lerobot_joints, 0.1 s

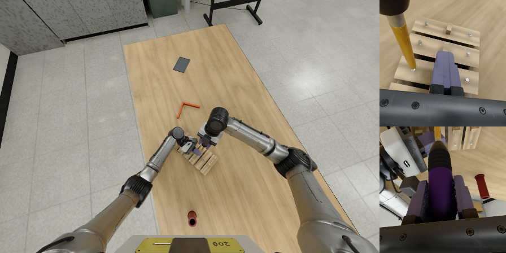R joints 39 28 -61 109 69 -98 102, 381 -74 978, -29 20 -93, -56 -83 0, 31. L joints 17 0 -31 63 72 -92 75, 359 -49 823, -53 -73 -43, -81 59 0, 0. Torso joints 491. Base. Head 0 69. Camera 216 0 1614, 37 0 -93, 0 -100 0
{"right_j1.pos": 39.3, "right_j2.pos": 28.4, "right_j3.pos": -60.7, "right_j4.pos": 108.6, "right_j5.pos": 69.4, "right_j6.pos": -98.2, "right_j7.pos": 101.8, "right_grip.pos": 34, "left_j1.pos": 16.7, "left_j2.pos": 0.0, "left_j3.pos": -30.9, "left_j4.pos": 63.0, "left_j5.pos": 72.0, "left_j6.pos": -92.0, "left_j7.pos": 74.9, "left_grip.pos": 0, "t1.pos": 490.6, "forward.pos": 0.0, "left.pos": 0.0, "turn_left.pos": 0.0, "pan.pos": 0.0, "tilt.pos": 68.5}

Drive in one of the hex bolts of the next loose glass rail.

{"right_j1.pos": 40.0, "right_j2.pos": 28.9, "right_j3.pos": -59.9, "right_j4.pos": 109.1, "right_j5.pos": 70.5, "right_j6.pos": -99.2, "right_j7.pos": 101.9, "right_grip.pos": 0, "left_j1.pos": 16.8, "left_j2.pos": 0.0, "left_j3.pos": -30.9, "left_j4.pos": 62.8, "left_j5.pos": 71.9, "left_j6.pos": -92.0, "left_j7.pos": 74.9, "left_grip.pos": 0, "t1.pos": 490.9, "forward.pos": -0.1, "left.pos": -0.1, "turn_left.pos": 0.0, "pan.pos": 0.0, "tilt.pos": 68.5}
